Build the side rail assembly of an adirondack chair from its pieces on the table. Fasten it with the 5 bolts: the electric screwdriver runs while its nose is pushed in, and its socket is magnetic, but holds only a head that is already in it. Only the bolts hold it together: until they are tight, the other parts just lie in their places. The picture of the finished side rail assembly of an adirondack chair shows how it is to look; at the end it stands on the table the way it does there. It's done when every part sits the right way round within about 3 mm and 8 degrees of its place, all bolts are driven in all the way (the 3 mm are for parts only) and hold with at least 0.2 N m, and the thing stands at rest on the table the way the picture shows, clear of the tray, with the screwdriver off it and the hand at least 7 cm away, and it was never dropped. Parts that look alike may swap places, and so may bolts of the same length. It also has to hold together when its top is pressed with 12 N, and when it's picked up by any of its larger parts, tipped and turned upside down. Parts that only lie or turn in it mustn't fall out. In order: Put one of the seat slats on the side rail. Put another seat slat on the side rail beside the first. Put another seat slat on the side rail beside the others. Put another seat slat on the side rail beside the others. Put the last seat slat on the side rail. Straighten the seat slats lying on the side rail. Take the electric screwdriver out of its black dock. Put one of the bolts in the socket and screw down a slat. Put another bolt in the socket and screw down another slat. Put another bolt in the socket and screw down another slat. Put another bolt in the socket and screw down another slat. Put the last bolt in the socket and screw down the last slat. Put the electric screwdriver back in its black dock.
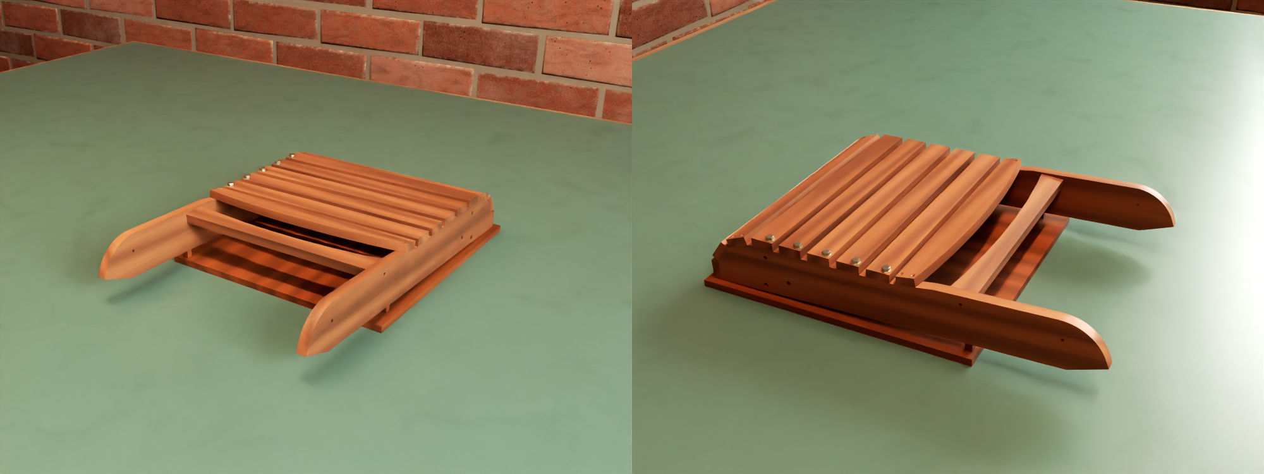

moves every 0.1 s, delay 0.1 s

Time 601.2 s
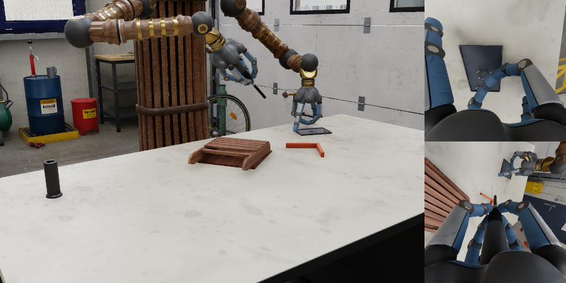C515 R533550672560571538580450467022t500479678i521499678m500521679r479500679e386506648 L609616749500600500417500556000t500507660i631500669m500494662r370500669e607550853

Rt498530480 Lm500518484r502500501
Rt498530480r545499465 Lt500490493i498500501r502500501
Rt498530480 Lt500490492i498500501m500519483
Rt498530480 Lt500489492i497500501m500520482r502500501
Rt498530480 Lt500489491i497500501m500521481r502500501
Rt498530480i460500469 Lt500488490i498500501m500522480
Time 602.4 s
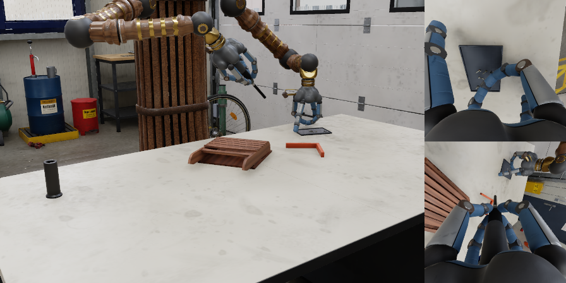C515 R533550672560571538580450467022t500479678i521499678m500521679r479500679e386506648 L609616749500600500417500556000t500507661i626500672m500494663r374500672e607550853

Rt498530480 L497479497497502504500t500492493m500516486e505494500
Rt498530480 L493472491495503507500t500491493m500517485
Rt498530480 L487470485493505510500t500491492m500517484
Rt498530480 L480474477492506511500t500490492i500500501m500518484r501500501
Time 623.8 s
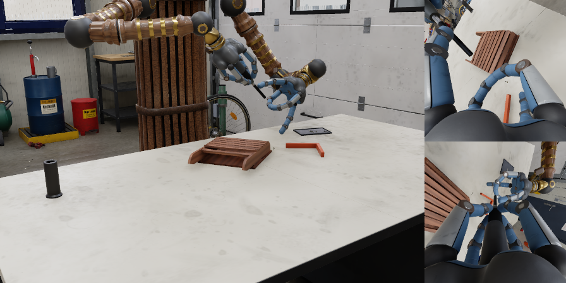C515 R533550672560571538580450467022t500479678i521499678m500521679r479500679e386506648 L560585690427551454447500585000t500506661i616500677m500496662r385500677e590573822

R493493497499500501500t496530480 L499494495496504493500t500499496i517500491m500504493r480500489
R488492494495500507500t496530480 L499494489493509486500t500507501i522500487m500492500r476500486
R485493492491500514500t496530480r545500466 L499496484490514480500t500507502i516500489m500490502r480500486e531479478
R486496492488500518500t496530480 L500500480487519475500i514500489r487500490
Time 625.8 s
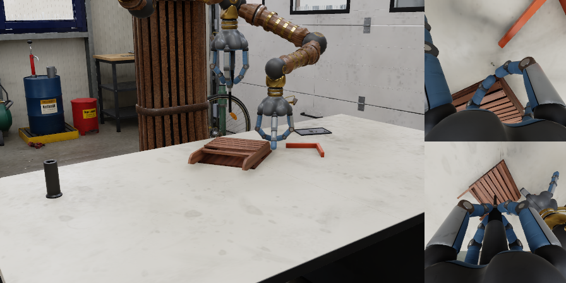C515 R516551662500600499598500478022t500479678i521499678m500521678r479500679e416458640 L560614675500600501599500483007t500513663i646500657m500487663r354500657e617526761

Rt496530480i461500471
Rt496530480
Rt496530480
Rt496530480
Rt496530480
Rt496530480
Rt496530480
Rt496530480
Rt496530480
Rt496530480
Rt496530480
Rt496530480
Rt496530480
Rt496530480
Rt496530480
Rt496530480
Rt496530480
Rt496530480
Rt496530480
Rt496530480
Rt496530480
Rt496530480
Rt496530480
Rt496530480
Rt496530480
Rt496530480
Rt496530480m498457466
Rt496530480
Rt496530480
Rt496530480
Rt496530480
Rt496530480
Rt496530480
Rt496530480
Rt496530480
Rt496530480
Rt496530480r545499466
Rt496530480
Rt496530480
Rt496530480
Rt496530480
Rt496530480
Rt496530480
Rt496530480
Rt496530480 L500501501
Rt496530480 L500507501500498500500
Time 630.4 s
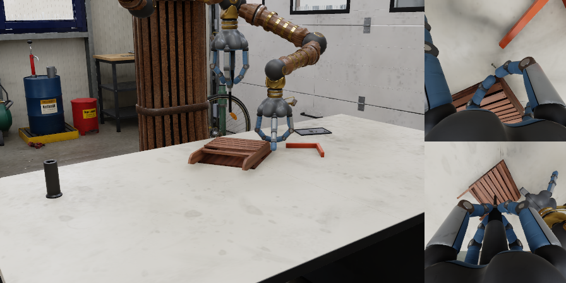C515 R516551662500600499598500478022t500479678i521499678m500521679r479500679e416458640 L560615675500600500599500483007t500513663i646500657m500487663r354500657e617526761

Rt496530480 L499512501500497500500
Rt496530480 L499515500499496500500
Rt496530480 L500516500499496500500
Rt496530480 L500513501
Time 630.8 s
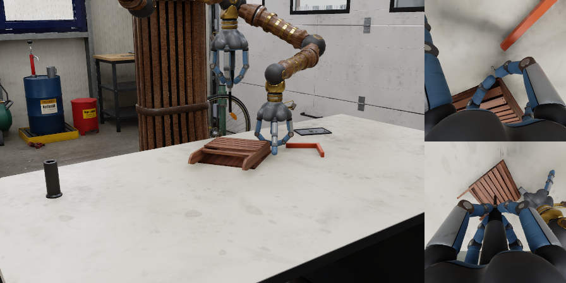C515 R516551662500600499598500478022t500479678i521499678m500521679r479500679e416458640 L560620675499600500599501488007t500513663i646500657m500487663r354500657e615529761

Rt496530480 L500508501
Rt496530480i462500471 L500503501
Rt496530480 Lt500500501m500500501
Rt496530480 Lt500496501m500504501
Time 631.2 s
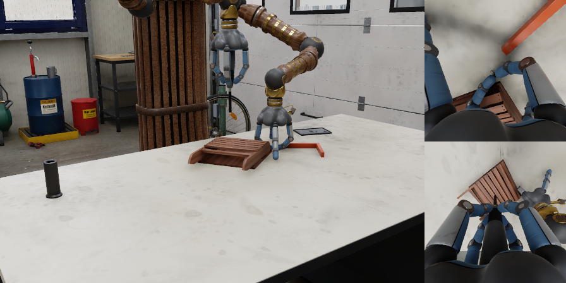C515 R516550662500600499598500478022t500479678i521499678m500521679r479500679e416458640 L560623675499600500599501489006t500513662i646500657m500487662r354500657e614531762

Rt496530480
Rt496530480 Lt500496501m500504501
Rt496530480 Lt500496501m500504501
Rt496530480 L500499501t500496497i498500502m500507495r502500502
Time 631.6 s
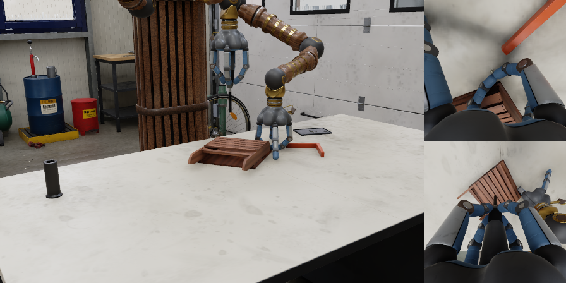C515 R516551662500600499598500478022t500479678i521499678m500521679r479500679e416458640 L560623675499600500599501489000t500509662i646500657m500491662r354500657e614531762

Rt496530480 L500495501t500491493i494500505m500515488r505500505
Rt496530480 L500490502t500491492i493500506m500515487r507500506
Rt495530480 L499486503i493500506r506500505
Rt495530480 L499486502t500493495i493500505m500511492r505500504e503492497
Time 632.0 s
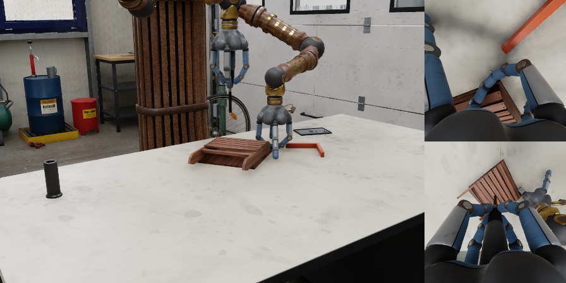C515 R516551661500600499598500478022t500479678i521499678m500521679r479500679e416458640 L560621675499600500599501489000t500507662i641500662m500492662r358500661e615530762

Rt495530480 L500487501t500496497i497500502m500507495
Rt495530480 L500491501t500498498i500500499m500504497
Rt495530480 Li501500499r500500499
Rt495530480 Li501500499r499500499
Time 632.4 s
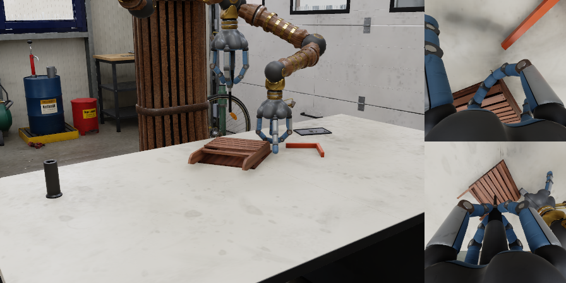C515 R516550662500600499598500478022t500479678i521499678m500521679r479500679e416458640 L560616675499600500599501489000t500507662i636500666m500492662r363500665e616527762

Rt495530480 Lr499500499
Rt495530480 Li501500499
Rt495530480
Rt495530480 Li501500499
Rt495530480
Rt495530480 Li501500500
Rt495530480 Lr499500500
Rt495530480
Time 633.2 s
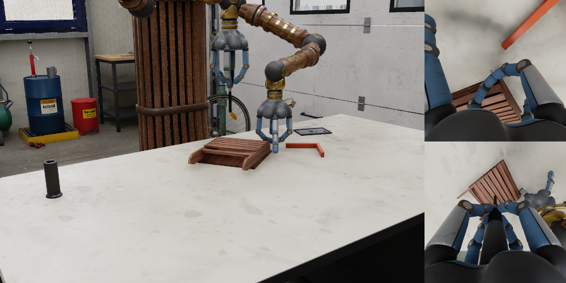C515 R516551662500600499598500478022t500479678i521499678m500521679r479500679e416458640 L560616675499600500599501489000t500507662i638500664m500493662r362500664e616527762

Rt495530480
Rt495530480 Lr499500499
Rt495530480 Lr498500498
Rt495530480
Rt495530480 Lr501500500
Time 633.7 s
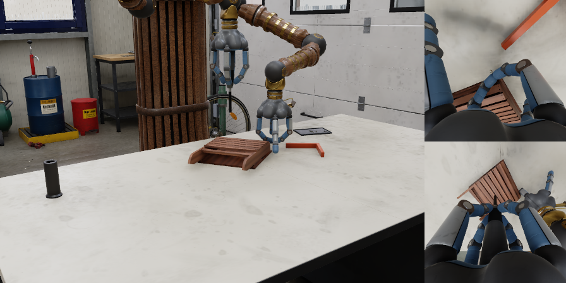C515 R516551662500600499598500478022t500479678i521499678m500521679r479500679e416458640 L560616675499600500599501489000t500507662i639500664m500493662r361500664e616527762

Rt495530480 Lr502500501
Rt495530480
Rt495530480
Rt495530480
Rt495530480
Rt495530480
Rt495530480
Rt495530480
Rt495530480
Rt495530480
Rt495530480
Rt495530480
Rt495530480
Rt495530480
Rt495530480
Rt495530480
Rt495530480
Rt495530480
Rt495530480
Rt495530480
Rt495530480
Rt495530480
Rt495530480
Rt495530480
Rt495530480
Rt495530480
Rt495530480
Rt495530480
Rt495530480
Rt495530480
Rt495530480
Rt495530480
Rt495530480
Rt495530480
Rt495530480
Rt495530480
Rt495530480
Rt495530480
Rt495530480
Rt495530480
Rt495530480
Rt495530480 Lt500497498
Rt495530480
Rt495530480
Rt495530480
Rt495530480
Rt495530480
Rt495530480
Rt495530480
Rt495530480
Rt495530480
Rt495530480
Rt495530480
Rt495530480
Rt495530480
Rt495530480
Rt495530480
Rt495530480
Rt495530480
Rt495530480 Lm501504497
Rt495530480
Rt495530480
Rt495530480i462499471
Rt495530480
Rt495530480
Rt495530480
Rt495530480
Rt495530480
Rt495530480
Rt495530480
Rt495530480
Rt495530480
Rt495530480
Rt495530480
Rt495530480
Rt495530480
Rt495530480
Rt495530480
Rt495530480
Rt495530480i462500471
Rt495530480
Rt495530480
Rt495530480
Rt495530480
Rt495530479
Rt495530479
Rt495530480
Rt495530480
Rt495530480 L500501501
